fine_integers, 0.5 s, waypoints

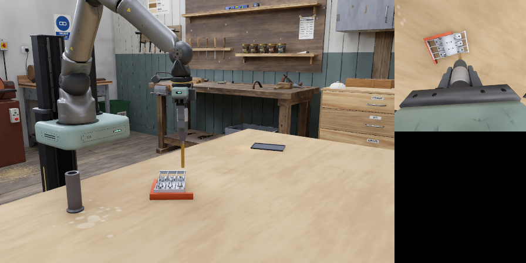R 538 66 208, 1 1 -100, -51 86 0, 36. Base. Camera 1271 -803 430, -60 77 -22, 79 61 0
53777,6625,20779,-8192,30207,94,3646,0,0,0

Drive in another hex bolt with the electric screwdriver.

52907,6244,18372,-4893,30823,56,40,0,0,0
